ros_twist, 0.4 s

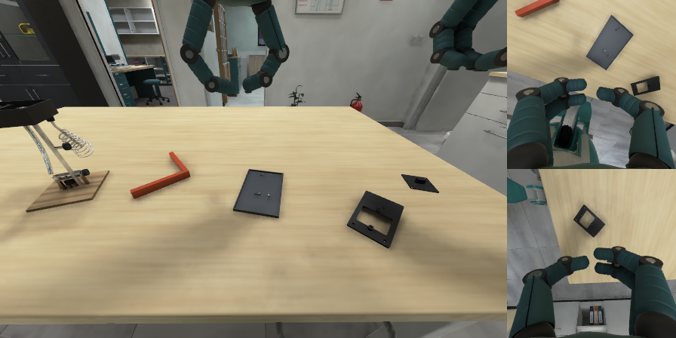R 424 -255 257, -1 -1 -100, 100 -1 -1, 6, tips 0 -12 129, 12 11 131, -12 11 131. L 436 20 230, 0 0 -100, 33 -95 0, 13, tips 0 15 129, 12 -14 131, -12 -14 131. Base. Head 0 35. Camera 196 0 277, 82 0 -57, 0 -100 0

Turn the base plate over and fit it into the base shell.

right_twist: {linear: {x: 0.000, y: 0.000, z: 0.000}, angular: {x: 0.00, y: 0.00, z: 0.00}}
right_gripper: {position: 0.006}
right_thumb: {thumb_x: 0.000, thumb_y: 0.000, thumb_z: 0.000}
right_index: {index_x: 0.000, index_y: 0.000, index_z: 0.000}
right_middle: {middle_x: 0.000, middle_y: 0.000, middle_z: 0.000}
left_twist: {linear: {x: 0.000, y: 0.000, z: 0.000}, angular: {x: 0.00, y: 0.00, z: 0.00}}
left_gripper: {position: 0.013}
left_thumb: {thumb_x: 0.000, thumb_y: 0.000, thumb_z: 0.000}
left_index: {index_x: 0.000, index_y: 0.000, index_z: 0.000}
left_middle: {middle_x: 0.000, middle_y: 0.000, middle_z: 0.000}
cmd_vel: {linear: {x: -0.010, y: -0.078}, angular: {z: 0.000}}
head: {pan: 0.00, tilt: 0.00}
